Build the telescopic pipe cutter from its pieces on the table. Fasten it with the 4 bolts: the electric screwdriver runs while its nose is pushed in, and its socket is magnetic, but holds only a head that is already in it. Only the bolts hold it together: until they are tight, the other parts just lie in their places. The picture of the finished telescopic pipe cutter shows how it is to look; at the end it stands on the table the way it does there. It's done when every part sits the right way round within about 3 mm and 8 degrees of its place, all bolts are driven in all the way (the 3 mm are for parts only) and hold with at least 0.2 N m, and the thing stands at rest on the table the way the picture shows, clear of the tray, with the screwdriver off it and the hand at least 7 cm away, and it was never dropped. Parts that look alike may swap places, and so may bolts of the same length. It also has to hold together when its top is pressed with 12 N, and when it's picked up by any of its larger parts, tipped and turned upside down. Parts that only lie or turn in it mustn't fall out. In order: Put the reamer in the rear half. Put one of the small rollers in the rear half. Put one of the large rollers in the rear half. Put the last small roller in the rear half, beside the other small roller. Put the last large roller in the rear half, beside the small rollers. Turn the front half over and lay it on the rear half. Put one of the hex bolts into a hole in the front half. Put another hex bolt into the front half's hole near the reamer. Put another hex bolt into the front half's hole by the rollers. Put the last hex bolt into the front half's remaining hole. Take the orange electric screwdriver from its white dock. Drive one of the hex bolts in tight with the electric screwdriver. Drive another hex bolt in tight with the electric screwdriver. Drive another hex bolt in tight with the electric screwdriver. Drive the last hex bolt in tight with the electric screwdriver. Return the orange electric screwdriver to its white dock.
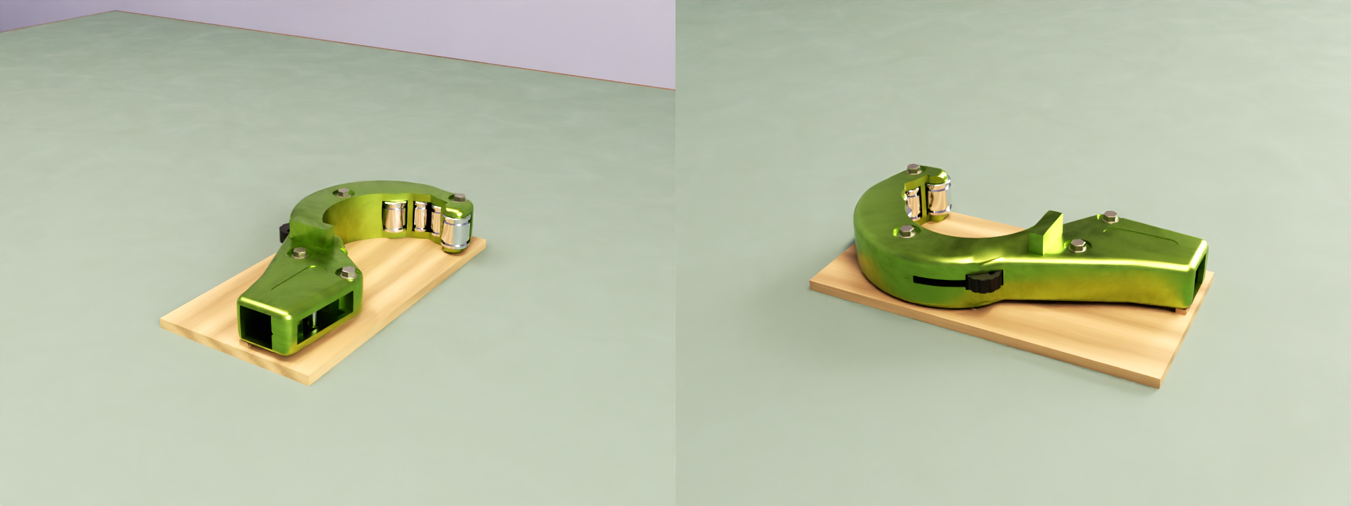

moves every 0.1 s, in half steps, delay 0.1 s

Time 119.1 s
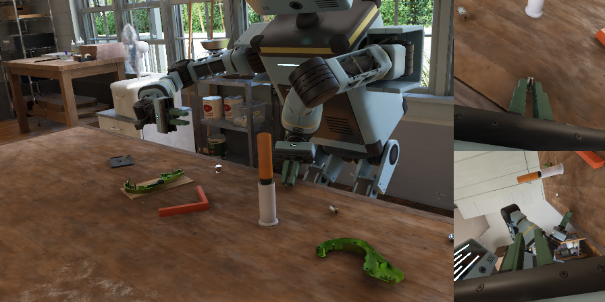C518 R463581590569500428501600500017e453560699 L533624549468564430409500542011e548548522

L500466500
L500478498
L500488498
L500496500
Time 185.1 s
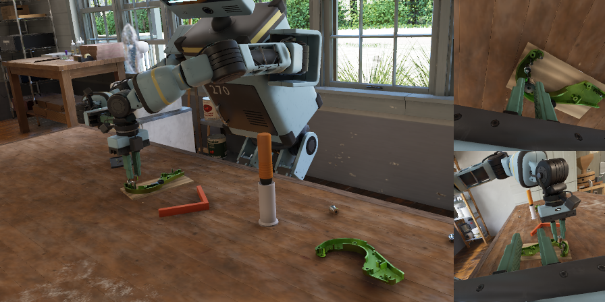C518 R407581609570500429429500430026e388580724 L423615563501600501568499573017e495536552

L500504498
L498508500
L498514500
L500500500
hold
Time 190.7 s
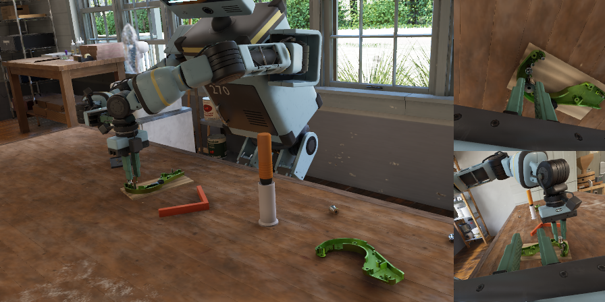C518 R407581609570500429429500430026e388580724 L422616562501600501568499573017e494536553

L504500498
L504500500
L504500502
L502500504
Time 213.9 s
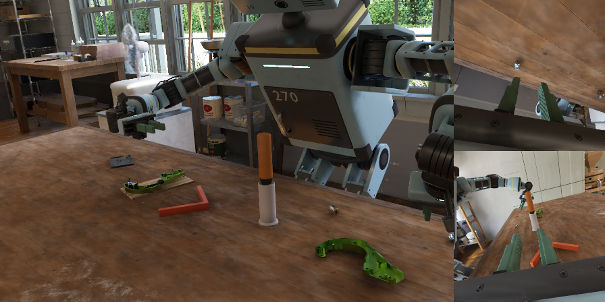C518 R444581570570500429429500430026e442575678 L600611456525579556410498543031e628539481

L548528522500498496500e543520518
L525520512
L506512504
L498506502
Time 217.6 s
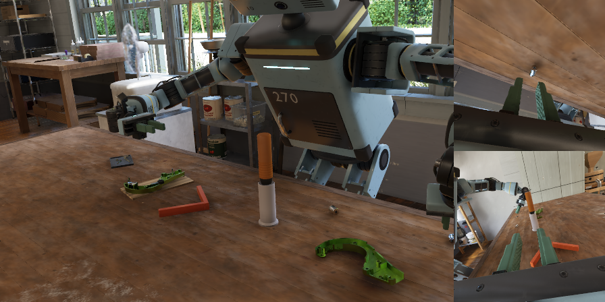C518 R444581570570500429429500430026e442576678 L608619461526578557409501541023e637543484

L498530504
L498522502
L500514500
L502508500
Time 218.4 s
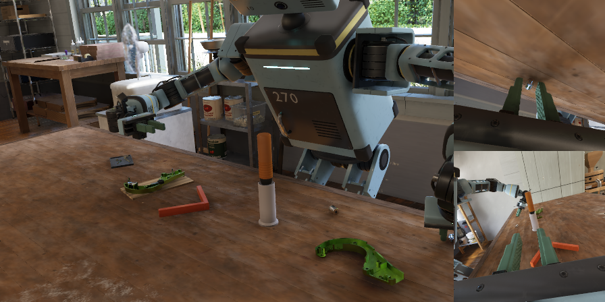C518 R444581570570500429429500430026e442576678 L608625461526578557409501540023e635545484

hold
hold
hold
L498494500
L498488498
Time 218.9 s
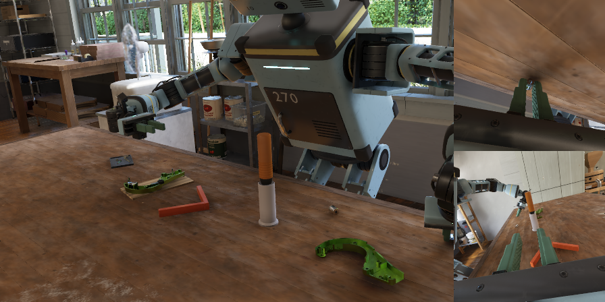C518 R444581570570500429429500430026e442576678 L608625461526578557409501540011e635545484

L498472500
L500454502
L498440500
L498436498
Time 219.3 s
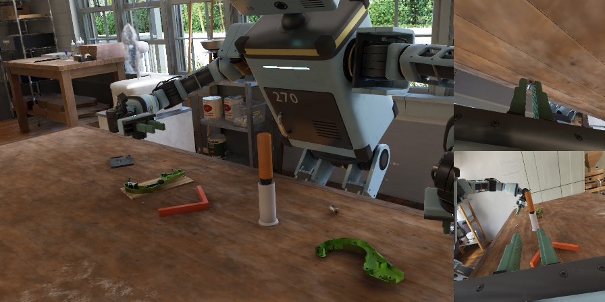C518 R444581570570500429429500430026e442576678 L608619461526578557409501540011e637544485

L500448500
L502466502
L502484502
L500494500
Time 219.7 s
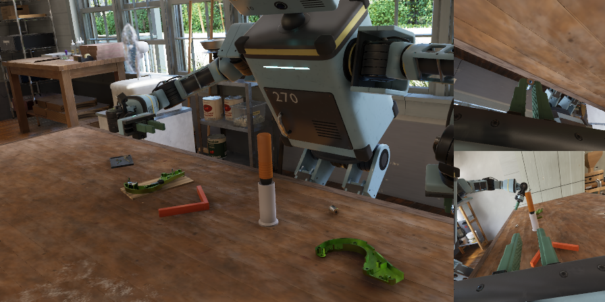C518 R444581570570500429429500430026e442576678 L608608461526578557408501540011e640542486

hold
hold
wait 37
B500499500
B499497500
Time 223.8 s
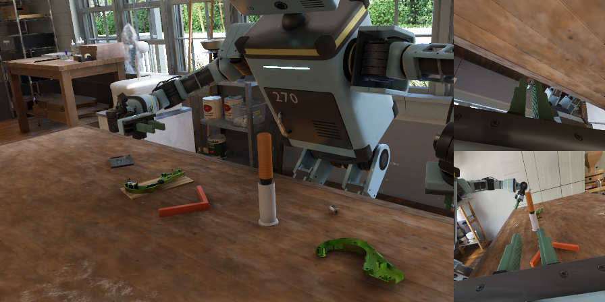C518 R444581570570500429429500430026e442576678 L608607461526578557408501540011e640542486

B499494500
L500500502 B499490500
B498487500
B497484500
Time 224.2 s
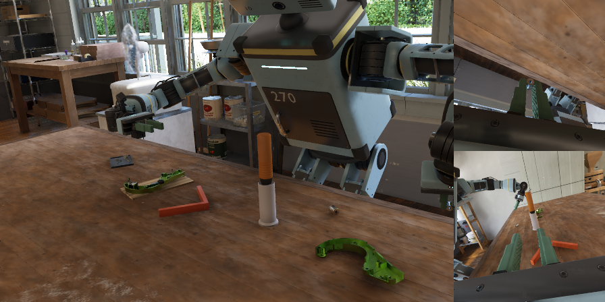C518 R442581572570500429429500430026e440576680 L606607464526578557408501540011e639542488

B497482501
B496479501
B496476500
B496474500
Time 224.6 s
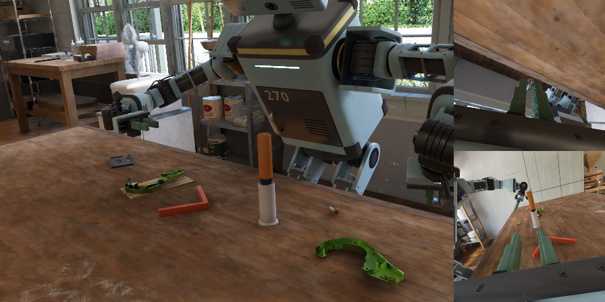C518 R438581579570500429429501430026e436576686 L601607471526578557408501540011e635542495

B495472500
B495470501
B495468501
B494466501
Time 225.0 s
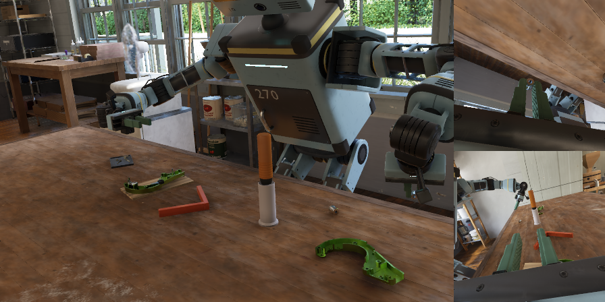C518 R430581590570500429429500430026e429576697 L594607482525578557408501540011e628542506

B494464500
B494463500
B494463501
B493462501
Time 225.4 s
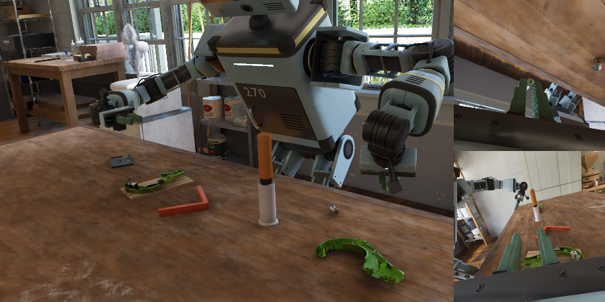C518 R421581603571500429429500429026e419576710 L585607496525578557408501540011e619542519

B493461501
B493461500
B494462500
B494462501
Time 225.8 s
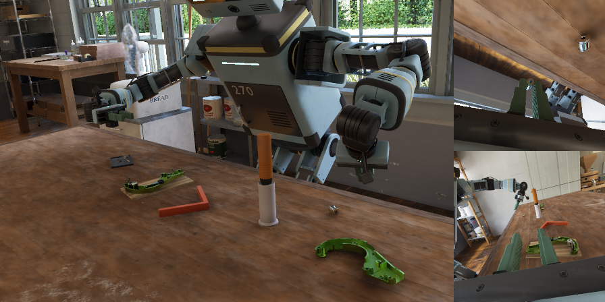C518 R411581618571500429429500429026e409576724 L575607510525578557408501540011e609542533

B494462501
B493463501
B494464500
B494466500
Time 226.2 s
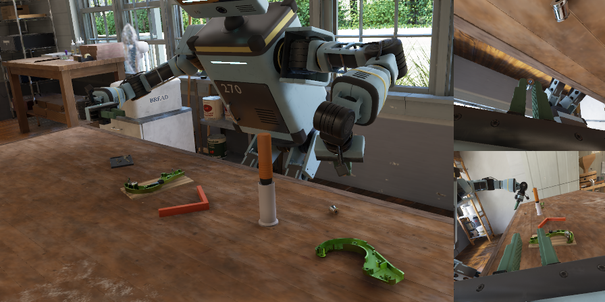C518 R402581631571500429429500429026e400576737 L566607524525578557408501539011e600542547

B494467500
B495469501
B495471501
B495473501
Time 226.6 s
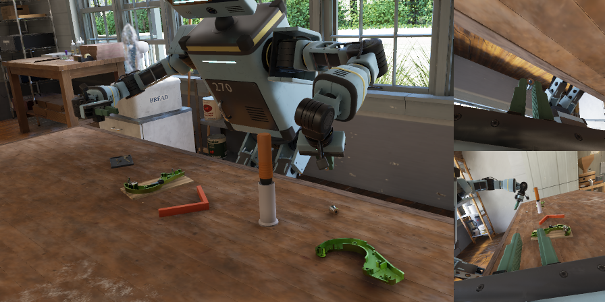C518 R393581643571500430430500429026e391576749 L558607536525578557408501539011e591542560

B496475500
B497478500
B497481500
B497483500
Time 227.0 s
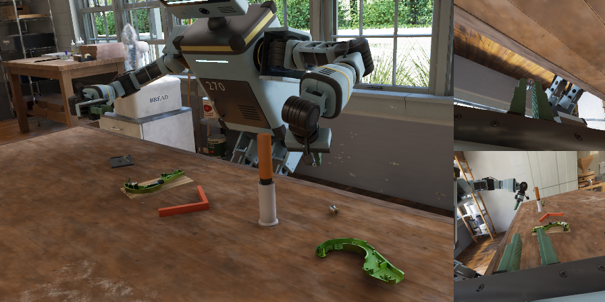C518 R387581651571500430430500429026e384576758 L552607545525578557408501539011e585542569

B498486500
B498490501
B498493501
B499496500
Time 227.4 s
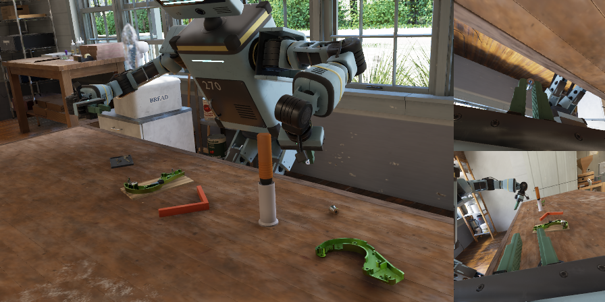C518 R384581656571500430430501429026e381576763 L549607549525578557408501539011e582542574

hold
hold
hold
hold
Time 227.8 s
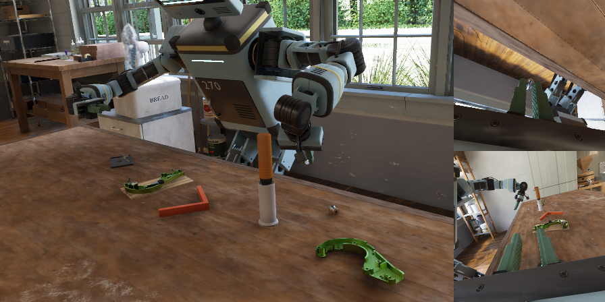C518 R384581656571500430430501429026e380576764 L548607550525578557408501539011e581542575

hold
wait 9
L490494501
L476490504
L451486508494500500500
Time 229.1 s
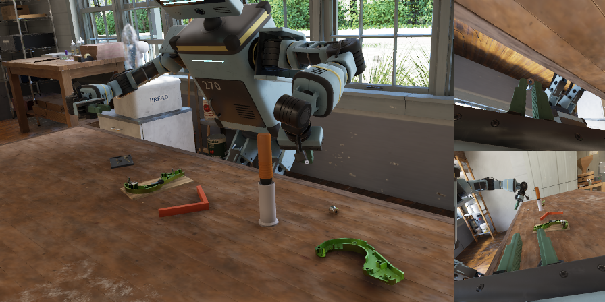C518 R384581656571500430430500429026e380576764 L548607550525578557408501539011e581542575

L427482512490498499500
L410482515482496501500
L402484516472496502500
L398486518464494503500
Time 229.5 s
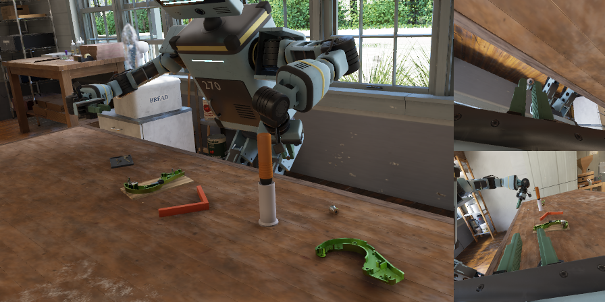C518 R384581656571500430430500429026e380576764 L533603552525583551408504538011e576540573

L394490517458492503500e467474489
L394492515455492504500
L393492513455492504500
L397494514457492505500
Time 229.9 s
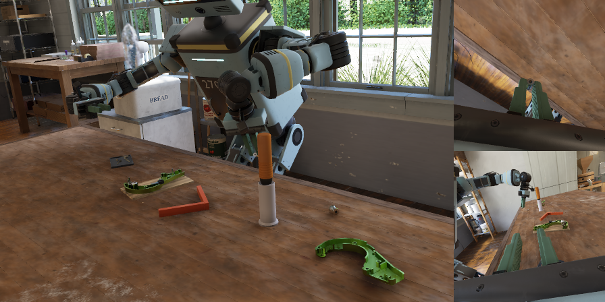C518 R384581656571500430430500429026e380575764 L510601555521595523406514531011e568535570

L399492514457492507500e431472488
L396494516457492509500
L394496517457492509500
L394500517457492509500
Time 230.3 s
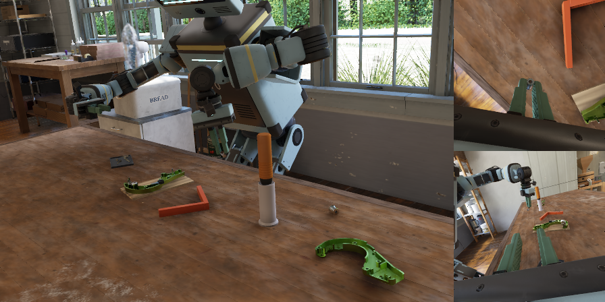C518 R384581656571500430430501429026e380576764 L487600558517598492404518520011e552529567

L396502516457492509500e391480507
L396502516457492511500
L396502518455492512500
L396504520457492513500
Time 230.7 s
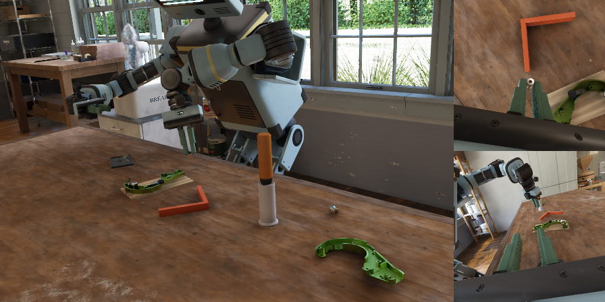C518 R384581656571500430430501429026e380576764 L463600562512591461402516508011e528526568

L394508517457494513500
L394516515459494513500e379518552
L397522514461496513500
L401528512469498510500
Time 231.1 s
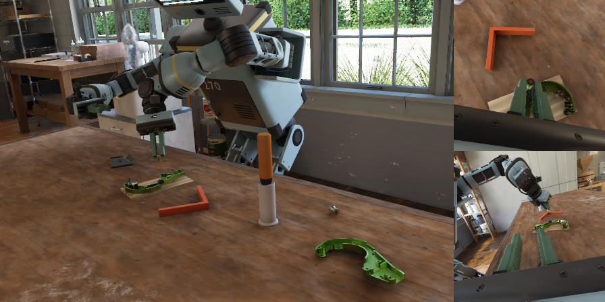C518 R384581656571500430430500429026e380575764 L440602566507575434400508499011e501528577

L409538511479498506500
L431542506488498505500
L457544505
L482532501
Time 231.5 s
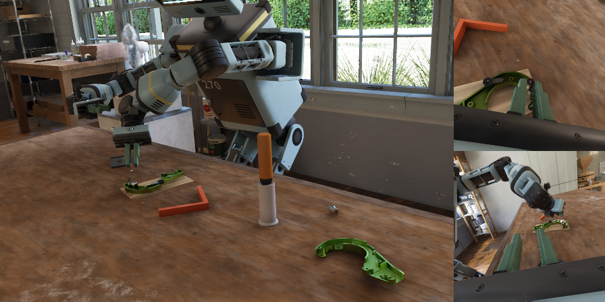C518 R384581656571500430430501429026e380575764 L420609568504562422400501496011e482539590

L496520498
hold
hold
L502500500
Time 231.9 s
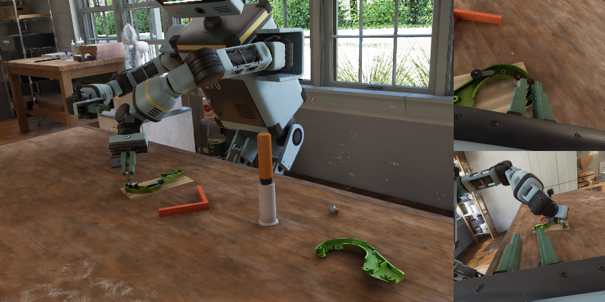C518 R384581656571500430430500429026e380575764 L417614568504562422400501496011e480543593

L502500500498500500500
hold
hold
hold
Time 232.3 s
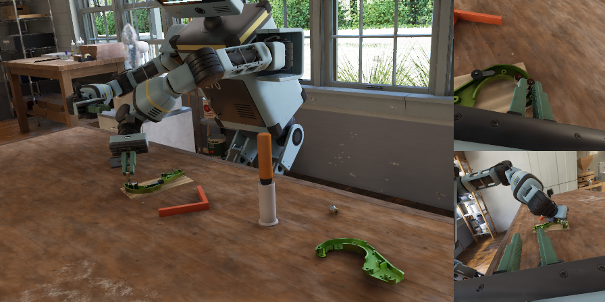C518 R384581656571500430430500429026e380575764 L418614568504562421400501496011e480543593

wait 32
L498502502502500500500
L496506504
L496506504502500500500
L498506502
L500504500
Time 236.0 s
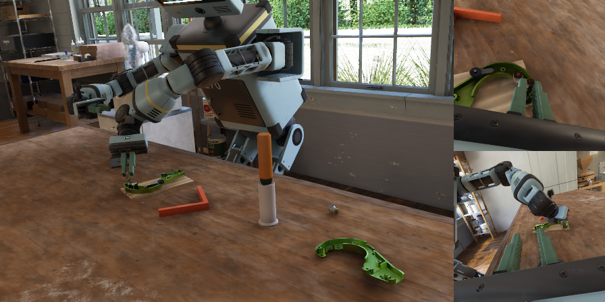C518 R384581656571500430430500429026e380575764 L417615569504563422400501496011e479544593

L500504500
hold
L500504500
L500506500
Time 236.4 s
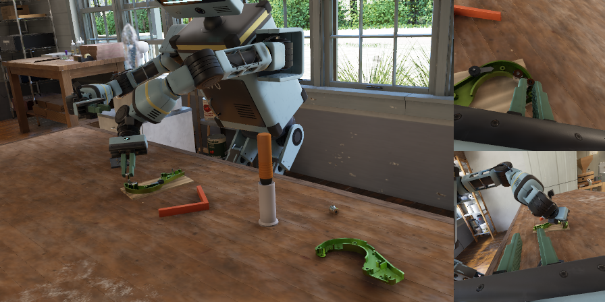C518 R384581656571500430430500429026e380575764 L417616569504563422400501496011e479544593

L500510500
L500510500
L500508500
L500508500
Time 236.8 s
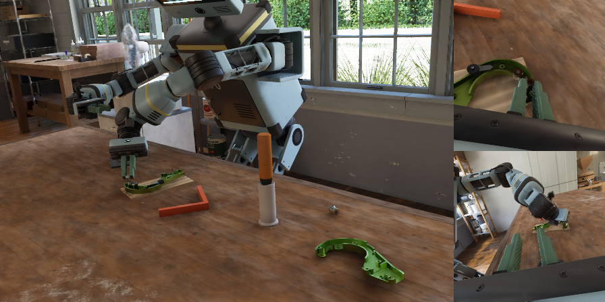C518 R384581656571500430430500429026e380575764 L417618569504563422400501496011e479545593

L500510500
L500510500
L500508500
L500506500
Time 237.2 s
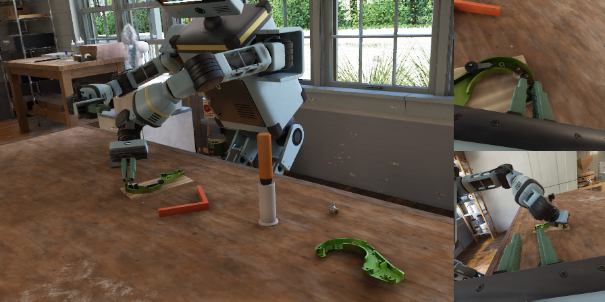C518 R384581656571500430430500429026e380575764 L417620569504563422400501496011e479547594

hold
hold
hold
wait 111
L500500500500500500515
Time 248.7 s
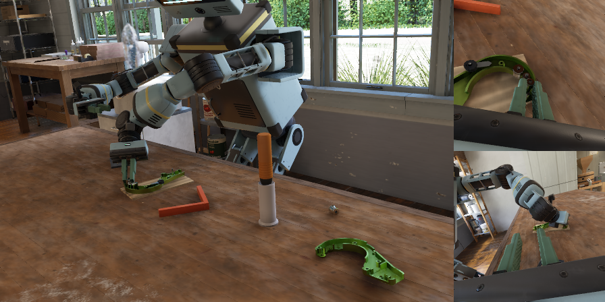C518 R384581656571500430430500429026e380575764 L417620569504563422400501496011e479547594

L500500500500500500505
hold
hold
L500498500
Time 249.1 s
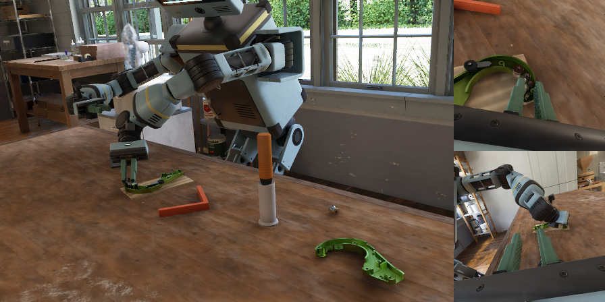C518 R384581656571500430430500429026e380575764 L417620569504563422400501496016e479547594

L498494500
L498490498
L500480500
L502472500
